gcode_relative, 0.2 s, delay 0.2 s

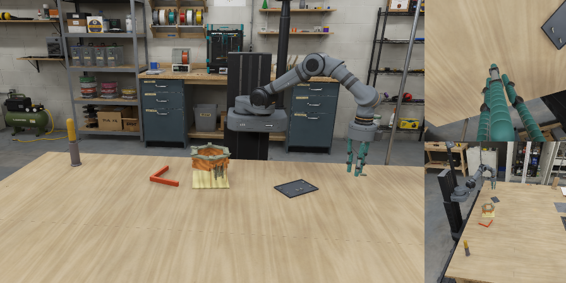R 455 434 62, 0 0 -100, 41 -91 0, 32. Base. Camera 1678 -31 595, -94 -9 -33, -10 100 0

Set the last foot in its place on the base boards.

G91 G1 X-20.1 Y18.7 Z-6.1 A0.1 B0.0 C1.6 S32.2
